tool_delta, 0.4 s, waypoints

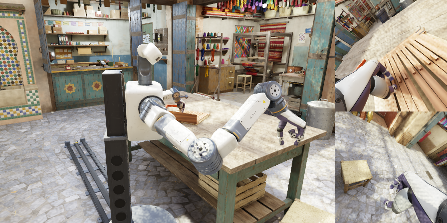R 458 357 800, 0 100 0, 99 0 -11, 21, tips 15 22 125, 15 72 125, 7 43 75, -10 40 66, -21 39 59. L 121 574 1927, 1 100 0, -50 1 -86, 3, tips 16 -33 124, 16 -58 125, 7 -45 64, -10 -43 57, -22 -42 52. Base. Camera 609, 0 28 96, 100 1 0

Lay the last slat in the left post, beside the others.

R500500500500500500499t500500500i500500500m500500500r500500500l500500500 L502499501500500500507t500507500i499492500m500501505r500501504l500502504 B500500500
